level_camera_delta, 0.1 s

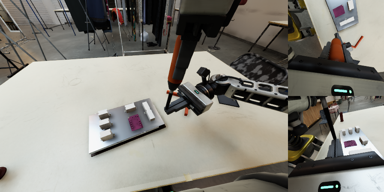R 84 266 192, -90 20 -39, -40 0 92, 2. L 75 106 186, 0 100 1, 25 -1 97, 34. Base. Head -8 46. Camera 416, 0 72 69, 100 0 0

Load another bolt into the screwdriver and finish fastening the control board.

R500501500500500500506 L500499500500500500466
